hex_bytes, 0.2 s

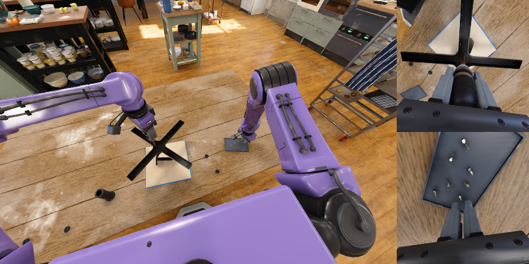R 294 725 428, 17 98 11, -56 0 83, 10. L -190 430 283, -1 100 0, -77 0 64, 35. Base. Camera 754, 0 83 56, 100 0 0

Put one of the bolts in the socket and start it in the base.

800800800800800800E417FE802822800800800BCC800800800
